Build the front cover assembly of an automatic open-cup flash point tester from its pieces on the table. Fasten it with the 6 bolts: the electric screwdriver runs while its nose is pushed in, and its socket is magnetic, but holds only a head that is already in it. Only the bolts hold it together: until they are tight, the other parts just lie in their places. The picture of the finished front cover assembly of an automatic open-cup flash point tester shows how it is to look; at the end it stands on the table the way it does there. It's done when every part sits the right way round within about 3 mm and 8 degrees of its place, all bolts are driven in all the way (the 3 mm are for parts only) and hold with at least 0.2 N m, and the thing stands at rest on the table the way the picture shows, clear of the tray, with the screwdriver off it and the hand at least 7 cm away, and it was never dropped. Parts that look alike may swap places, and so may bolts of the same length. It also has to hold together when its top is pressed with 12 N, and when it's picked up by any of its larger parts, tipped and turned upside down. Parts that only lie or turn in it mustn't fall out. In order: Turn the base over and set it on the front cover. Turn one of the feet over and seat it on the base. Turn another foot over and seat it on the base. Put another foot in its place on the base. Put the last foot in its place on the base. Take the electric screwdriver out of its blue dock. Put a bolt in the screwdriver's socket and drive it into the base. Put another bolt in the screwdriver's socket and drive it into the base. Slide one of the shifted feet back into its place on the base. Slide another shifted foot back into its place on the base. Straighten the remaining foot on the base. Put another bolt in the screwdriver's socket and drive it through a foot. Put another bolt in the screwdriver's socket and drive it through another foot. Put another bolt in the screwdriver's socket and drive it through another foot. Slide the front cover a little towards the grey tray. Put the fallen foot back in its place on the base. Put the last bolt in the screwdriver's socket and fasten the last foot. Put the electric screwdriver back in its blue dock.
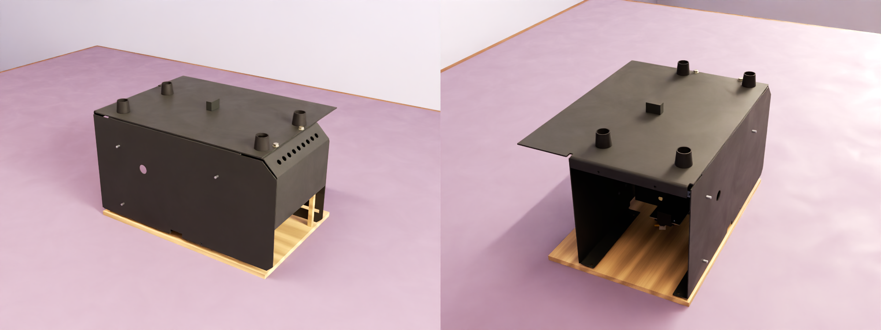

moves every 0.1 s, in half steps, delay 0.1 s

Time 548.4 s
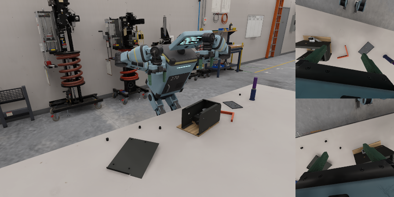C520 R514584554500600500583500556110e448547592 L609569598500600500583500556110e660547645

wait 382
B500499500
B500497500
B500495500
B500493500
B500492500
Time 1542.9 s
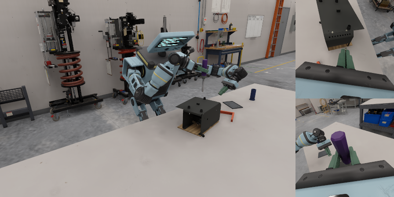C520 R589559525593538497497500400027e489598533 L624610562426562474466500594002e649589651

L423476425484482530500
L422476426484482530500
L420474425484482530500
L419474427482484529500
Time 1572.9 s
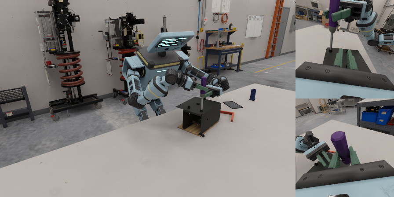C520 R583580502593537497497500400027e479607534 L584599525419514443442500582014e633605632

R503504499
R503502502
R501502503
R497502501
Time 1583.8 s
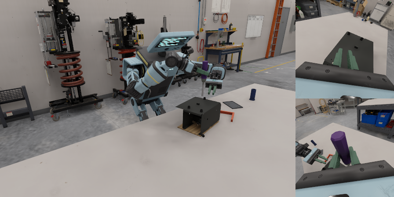C520 R583557502593538497497500400027e477585527 L605602544461542418409500542012e653584662

R500486500 L571508566527448492500
R499492502 L576508572531446494500
L578506574530446499500
L578508574530446502503
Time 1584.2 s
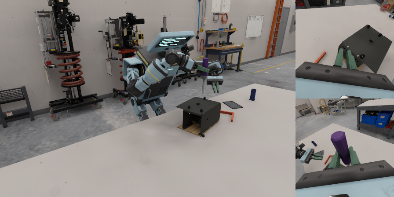C520 R583553502593538497497500400027e478583527 L620604558494560420400499507012e655581672

L577510575533446506500
L573510577531446507500e501476523
L571510581529448511495
L571512581529448515500
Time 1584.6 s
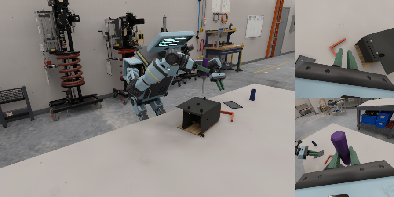C520 R583553502593538497497500400027e478583527 L637606575521576438406499467015e655576679

L569516579527446517500
L565520579526446518500
R500498500 L561526577524448522500
L556540573523448523500
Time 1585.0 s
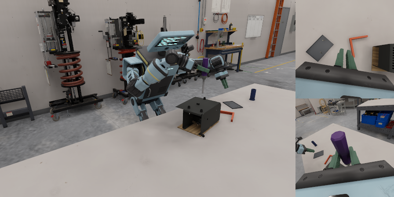C520 R583553502593538497497500400027e478583527 L650609590531587461423499437010e655574685

L550552569519446525500
L541566557516446526500
L533574547513448526500e500510510
L524582536509448528500
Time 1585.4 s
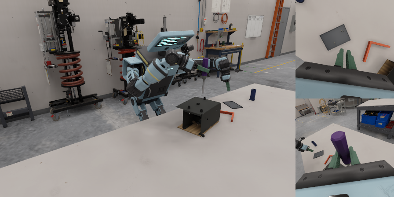C520 R583553502593538497497500400027e478583527 L663620607522597489458499409010e654576689

L519584528507448529500
L512582521503454527500
L506578519501460523500
L504562512500470514500
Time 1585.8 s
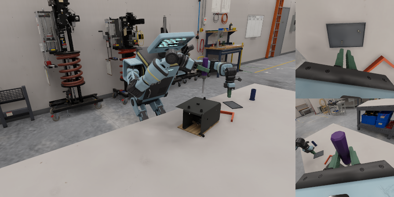C520 R583553502593538497497500400027e479583527 L667638613503600500495500400010e654580690

L501546506500480510500
L501528503
L501516503499498502500
L499508502
